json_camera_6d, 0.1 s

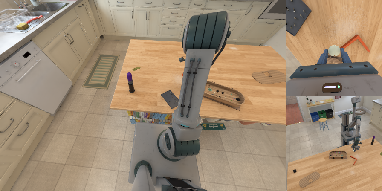R 362 -154 744, 15 54 83, 16 -84 52, 41. Base. Head 5 58. Camera 667, 0 -53 -85
{"arm": {"position": [0.362, -0.154, 0.744], "rotation": [-0.977, -0.054, 0.207, 0.156, -0.840, 0.520], "gripper": 0.041}, "base": [0.000, 0.000, 0.000], "head": [0.087, 1.014]}

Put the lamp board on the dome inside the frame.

{"arm": {"position": [0.391, -0.144, 0.740], "rotation": [-0.895, -0.287, 0.340, 0.427, -0.769, 0.475], "gripper": 0.038}, "base": [0.000, 0.000, 0.000], "head": [0.085, 1.013]}
